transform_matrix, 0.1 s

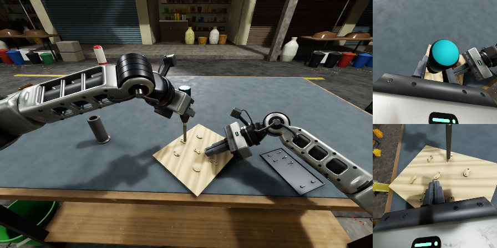R 447 -56 22, 0 82 -57, 100 1 0, 2. L 501 24 144, 58 -41 -70, -57 -82 0, 35. Base. Camera 126 4 378, 80 4 -60, 5 -100 0
right matrix: -0.005 1.000 -0.004 0.447 0.566 0.006 0.825 -0.056 0.825 0.002 -0.566 0.022; gripper: 0.002
left matrix: 0.577 -0.574 0.581 0.501 -0.404 -0.819 -0.408 0.024 0.710 0.001 -0.704 0.144; gripper: 0.035
base: 0.000 0.000 0.000

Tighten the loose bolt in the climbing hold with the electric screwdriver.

right matrix: -0.002 1.000 -0.001 0.448 0.575 0.002 0.818 -0.057 0.818 0.001 -0.575 0.017; gripper: 0.005
left matrix: 0.579 -0.574 0.579 0.502 -0.404 -0.819 -0.408 0.024 0.709 0.002 -0.705 0.138; gripper: 0.000
